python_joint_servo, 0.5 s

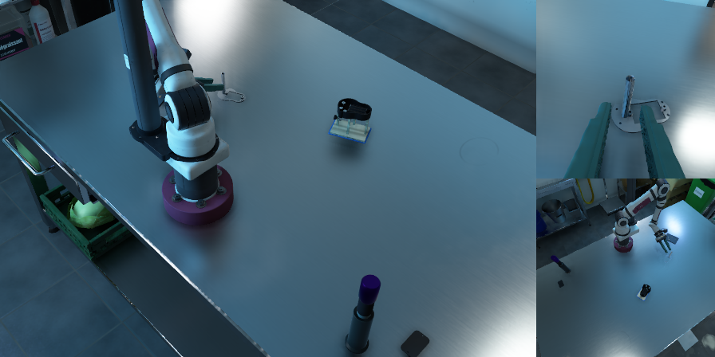R joints -74 50 136 -136 73 -14, 278 260 55, 86 9 -51, 11 -99 1, 30. Camera -563 -808 1102, 48 49 -73, 72 -70 1
arm.servo_j([-1.284, 0.875, 2.379, -2.378, 1.282, -0.245])
arm.gripper.move(0.030)

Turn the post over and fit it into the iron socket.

arm.servo_j([-1.211, 0.922, 2.335, -2.459, 1.302, -0.248])
